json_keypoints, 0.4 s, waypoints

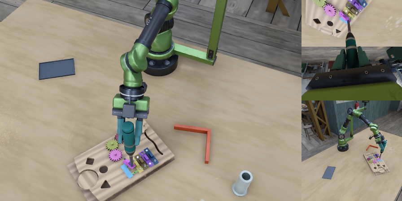R 512 135 212, 53 16 -83, -30 95 0, 37. Camera 936 397 993, -57 -26 -78, -42 91 0
{"arm": {"points": [448.7, 115.4, 311.4, 521.0, 107.8, 211.8, 503.9, 162.1, 211.5]}}

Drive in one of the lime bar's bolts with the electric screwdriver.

{"arm": {"points": [448.8, 115.3, 312.2, 515.6, 125.4, 212.6, 509.6, 144.5, 212.5]}}
